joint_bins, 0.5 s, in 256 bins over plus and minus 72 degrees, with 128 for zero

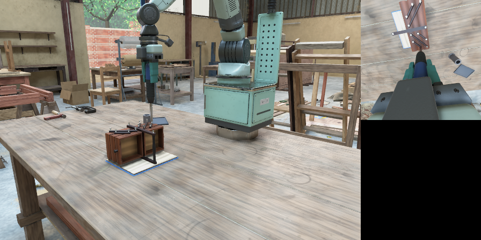R joints -14 24 -31 113 17 48 -28, 418 -113 285, 0 0 -100, 2 -100 0, 31. Camera 1030 668 389, -68 -69 -26, -71 70 -1

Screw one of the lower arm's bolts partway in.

128 129 128 128 129 127 127 1
